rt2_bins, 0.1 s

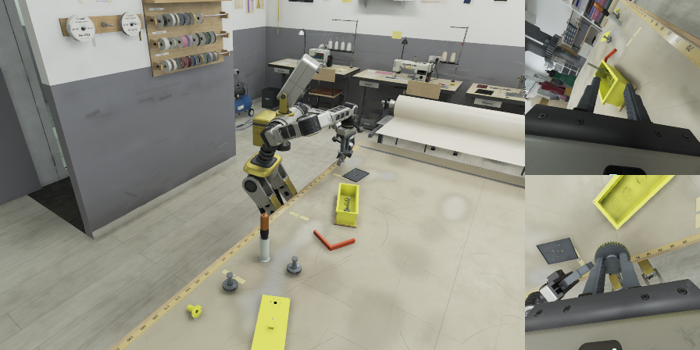R 399 -86 265, 0 0 -100, -35 -94 0, 24. L 371 23 145, -1 -98 -21, -34 20 -92, 40. Base. Camera 653 -1723 982, -35 81 -48, 92 40 1

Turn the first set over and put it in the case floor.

0 132 119 125 128 128 98 255 128 128 128 128 128 128 163 128 128 128
